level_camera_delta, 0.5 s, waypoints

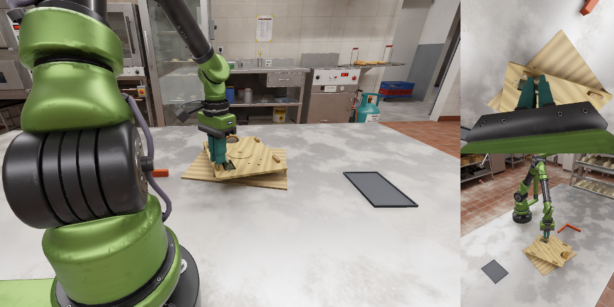R -37 255 517, 0 100 0, -69 0 72, 11. Camera 314, -1 43 90, 100 1 0

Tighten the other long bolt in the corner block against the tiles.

R496499502500411500500
